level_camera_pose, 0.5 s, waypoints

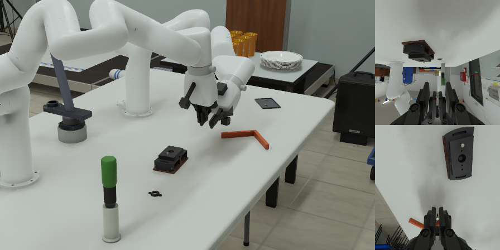R 59 629 1650, 8 99 12, -84 0 55, 5. L 81 657 1684, -49 47 -74, 84 1 -55, 30. Camera 786, 1 37 93, 100 -2 0
R515657662508599512416500555005 L520664671451547426584501445030

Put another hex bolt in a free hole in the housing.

R507657660507599511416500555000 L525659679451547426584501445034
